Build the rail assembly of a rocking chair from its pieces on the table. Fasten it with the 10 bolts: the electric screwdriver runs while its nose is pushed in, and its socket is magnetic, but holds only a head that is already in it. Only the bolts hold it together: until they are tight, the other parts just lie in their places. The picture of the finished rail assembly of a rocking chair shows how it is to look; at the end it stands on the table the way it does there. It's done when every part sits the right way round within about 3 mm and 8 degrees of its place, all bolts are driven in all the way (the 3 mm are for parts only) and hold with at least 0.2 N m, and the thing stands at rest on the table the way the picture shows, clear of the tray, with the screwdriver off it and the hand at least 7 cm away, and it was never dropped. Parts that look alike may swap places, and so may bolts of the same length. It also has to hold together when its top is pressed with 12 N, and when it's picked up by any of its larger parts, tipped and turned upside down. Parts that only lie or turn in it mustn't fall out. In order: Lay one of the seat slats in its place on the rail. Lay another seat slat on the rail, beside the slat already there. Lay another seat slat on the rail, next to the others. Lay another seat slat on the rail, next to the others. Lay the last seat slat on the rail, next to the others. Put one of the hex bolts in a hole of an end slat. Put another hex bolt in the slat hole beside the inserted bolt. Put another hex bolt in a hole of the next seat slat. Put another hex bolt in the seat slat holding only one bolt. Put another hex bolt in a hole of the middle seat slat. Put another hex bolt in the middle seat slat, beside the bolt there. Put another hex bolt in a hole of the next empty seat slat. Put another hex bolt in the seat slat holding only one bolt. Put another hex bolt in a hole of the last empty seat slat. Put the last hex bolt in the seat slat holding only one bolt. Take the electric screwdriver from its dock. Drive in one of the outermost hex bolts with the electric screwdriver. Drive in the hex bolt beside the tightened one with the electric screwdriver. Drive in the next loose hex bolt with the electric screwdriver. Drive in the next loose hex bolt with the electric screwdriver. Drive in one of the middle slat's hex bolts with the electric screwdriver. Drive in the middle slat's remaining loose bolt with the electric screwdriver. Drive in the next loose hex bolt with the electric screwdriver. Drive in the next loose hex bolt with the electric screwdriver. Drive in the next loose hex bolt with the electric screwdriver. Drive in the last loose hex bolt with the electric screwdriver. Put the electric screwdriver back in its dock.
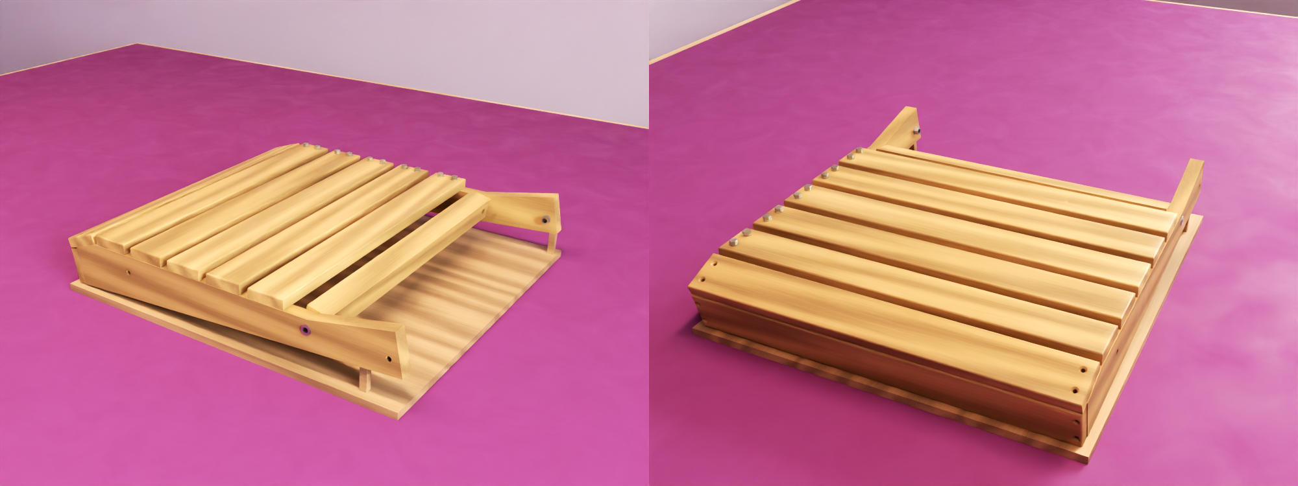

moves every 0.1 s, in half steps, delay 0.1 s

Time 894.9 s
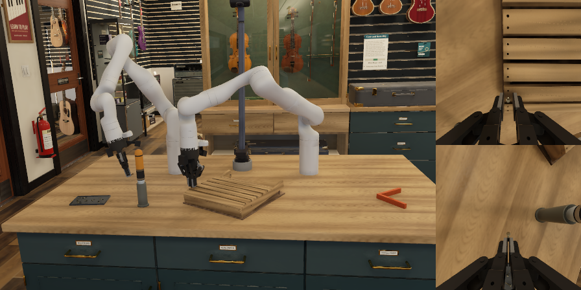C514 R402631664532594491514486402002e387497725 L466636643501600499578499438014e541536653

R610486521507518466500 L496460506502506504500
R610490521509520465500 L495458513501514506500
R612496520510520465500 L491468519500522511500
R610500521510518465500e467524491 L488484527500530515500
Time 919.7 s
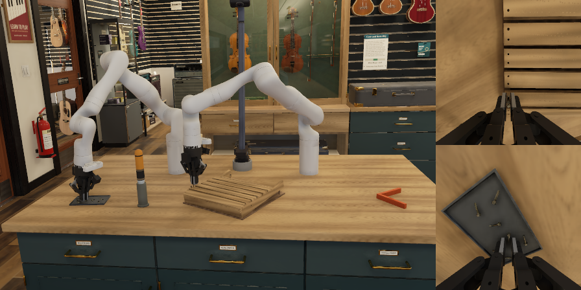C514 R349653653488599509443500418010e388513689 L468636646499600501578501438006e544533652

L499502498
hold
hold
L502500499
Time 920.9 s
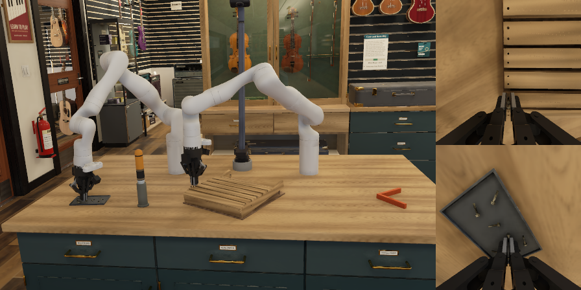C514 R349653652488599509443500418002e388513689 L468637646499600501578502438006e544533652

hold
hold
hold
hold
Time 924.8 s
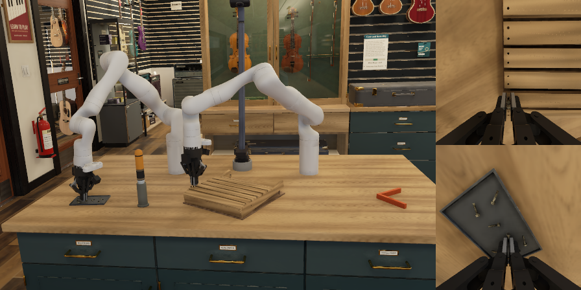C514 R349653652488599509443500418002e388513689 L468637646499600501578502438006e544533652

R501478502 L501506502
R500456500
R506438504 L500504500500500500508
R522422514501496497500
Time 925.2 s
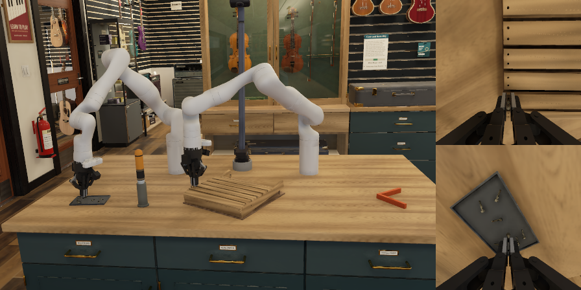C514 R349647653487599509443500418002e389511691 L468638646499600501578501438006e544534652

R537412525501494497500
R549410531501492497500
R559414533500492496500
R565420537501492493500
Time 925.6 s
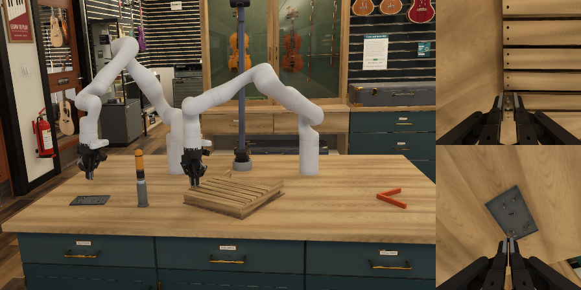C514 R357629658488599508447500415002e397499702 L468638646499600501578501438014e544534652

R570428539500490491500
R575440536501488488500 L500498500
R582452536500488485500 L500492500
R590462534498488481500 L498482501
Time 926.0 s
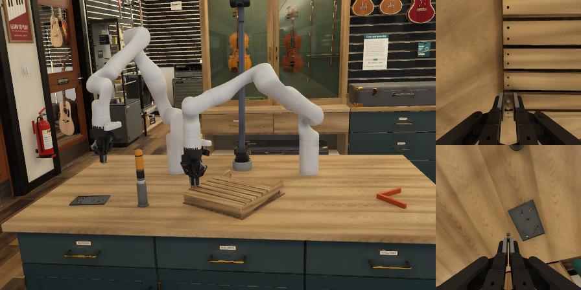C514 R372614665494600507454503411002e408489716 L468638646499600501578501438014e544534652

R595468532497488479500 L497470503501502502500
R600476528496488476500 L496458506500508504500
R606484522494486472500 L495456509499514507500
R609490519492486467500 L490470517500522511500
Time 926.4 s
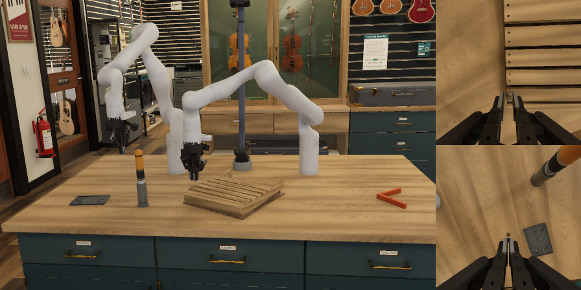C514 R393608672508600504463507407002e417484726 L467631647497600501576503435014e546531653

R610494516491488465500 L487488525500530515500
R605504510490488463500 L486494528499532518500
R603516504488488464500 L484488529497532519500
R597532502487490462500 L484490529497532517500
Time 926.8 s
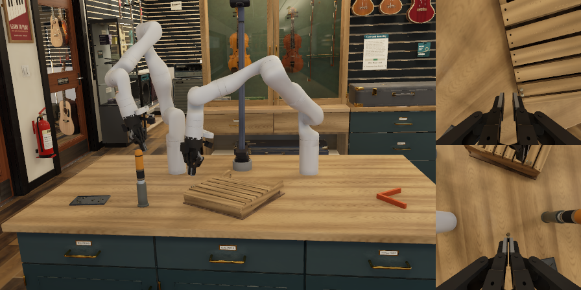C514 R416608674531595499474508404002e420483732 L464627653486599502560510420014e551527652

R592544500487492462500 L485492526497534517500
R583558496487492462500 L484490527495532518500
R576566493486494464500 L485492526495532518500
R567570492486496469500 L486494528495532518500
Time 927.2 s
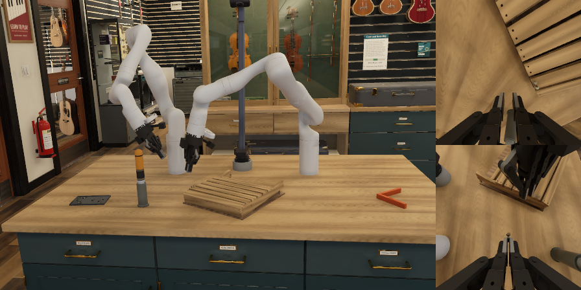C514 R435618673555584495482505402002e408487727 L461625659474597503538513408014e556524650

R556564493489496474500 L485492526493532518500
R537548494492498482500 L483492532491532519500
R523528496495500489500 L484492529490530517500
R510514498 L485492526490530517500
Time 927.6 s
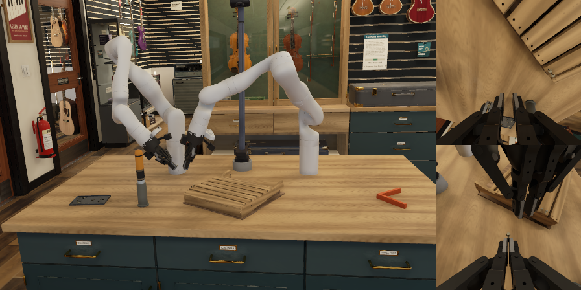C514 R445630672568573491486501401002e387499717 L458624665463593505513511401014e561523648

L485492524488528518500
L485494524488526518500
L486494524489524516500
L492496512491516510500
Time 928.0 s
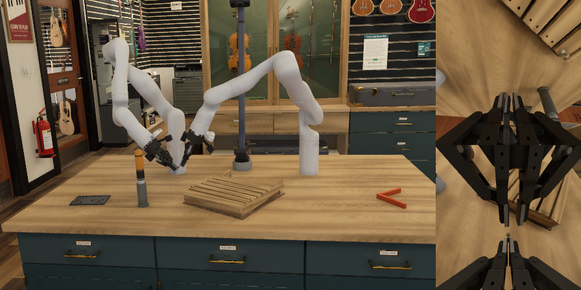C514 R446631672568572490485501401002e384501716 L455622671452587506490502401014e564523647

L497496508496510506500
hold
hold
L499502503
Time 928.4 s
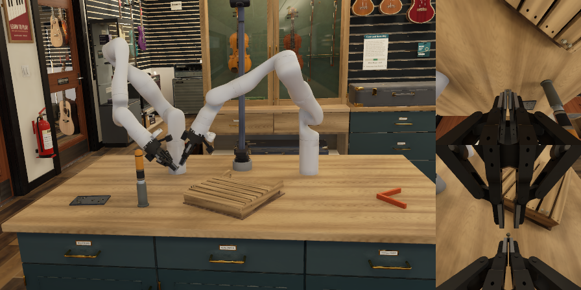C514 R446631672568572490485501401002e384501716 L455621672450586507486500401014e565522647

hold
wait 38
L497502499
L496508500
L494514501
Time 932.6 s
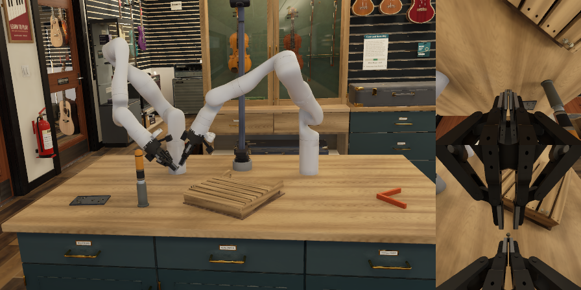C514 R446631672568572490485501401002e384501716 L454622672450586507486500401014e565523647

L492516501
L491516500
L494514501
L494510501
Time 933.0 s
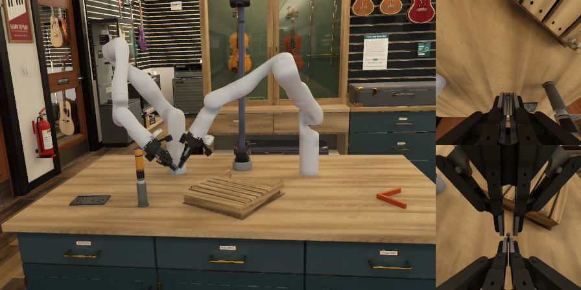C514 R446631672568572490485501401002e384501716 L452625672450586507486500401014e562525646

L496504502
hold
L500502500
L500502500500500500492
hold
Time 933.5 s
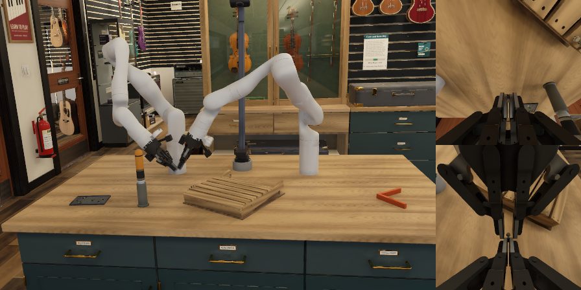C514 R446631672568572490485501401002e384501716 L452626673450586507486500401014e561525646

hold
hold
hold
hold
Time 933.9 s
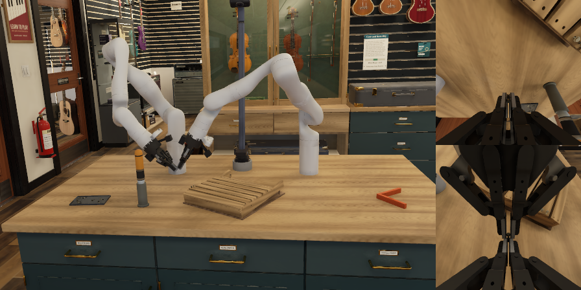C514 R446631672568572490485501401002e384501716 L452626673450586507486500401006e561525646

L500500500500500500497
hold
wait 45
R500498500500500500514
R500498500500500500508
